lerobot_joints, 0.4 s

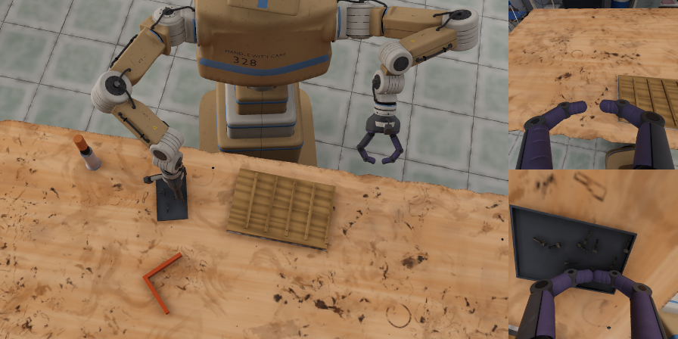R joints 111 35 -124 99 -64 11 -40, 419 -291 1, 0 1 -100, -98 -21 0, 0, tips 0 -8 130, 0 6 130. L joints 143 55 -113 137 -70 -16 -105, 458 298 233, 74 -6 -67, -9 -100 0, 17, tips 0 17 130, 0 -16 130. Torso joints 371. Base. Camera 1052 -116 1742, -37 4 -93, 5 100 2
{"right_j1.pos": 111.5, "right_j2.pos": 34.6, "right_j3.pos": -123.5, "right_j4.pos": 98.5, "right_j5.pos": -64.5, "right_j6.pos": 10.8, "right_j7.pos": -39.9, "right_grip.pos": 0, "right_thumb_x.pos": 0.0, "right_thumb_y.pos": -7.9, "right_thumb_z.pos": 129.8, "right_index_x.pos": 0.0, "right_index_y.pos": 6.1, "right_index_z.pos": 130.4, "left_j1.pos": 142.8, "left_j2.pos": 55.5, "left_j3.pos": -113.4, "left_j4.pos": 137.4, "left_j5.pos": -70.0, "left_j6.pos": -15.6, "left_j7.pos": -105.0, "left_grip.pos": 13, "left_thumb_x.pos": 0.0, "left_thumb_y.pos": 16.9, "left_thumb_z.pos": 130.3, "left_index_x.pos": 0.0, "left_index_y.pos": -16.3, "left_index_z.pos": 130.1, "t1.pos": 371.3, "forward.pos": 0.0, "left.pos": 0.0, "turn_left.pos": 0.0}

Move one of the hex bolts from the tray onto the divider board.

{"right_j1.pos": 112.0, "right_j2.pos": 34.7, "right_j3.pos": -123.3, "right_j4.pos": 98.8, "right_j5.pos": -64.9, "right_j6.pos": 11.1, "right_j7.pos": -39.8, "right_grip.pos": 0, "right_thumb_x.pos": 0.0, "right_thumb_y.pos": -6.5, "right_thumb_z.pos": 129.0, "right_index_x.pos": 0.0, "right_index_y.pos": 2.4, "right_index_z.pos": 128.6, "left_j1.pos": 142.8, "left_j2.pos": 55.5, "left_j3.pos": -113.4, "left_j4.pos": 137.4, "left_j5.pos": -70.0, "left_j6.pos": -15.6, "left_j7.pos": -105.0, "left_grip.pos": 13, "left_thumb_x.pos": 0.0, "left_thumb_y.pos": 17.0, "left_thumb_z.pos": 130.3, "left_index_x.pos": 0.0, "left_index_y.pos": -15.8, "left_index_z.pos": 130.0, "t1.pos": 371.3, "forward.pos": 0.0, "left.pos": 0.3, "turn_left.pos": 0.0}
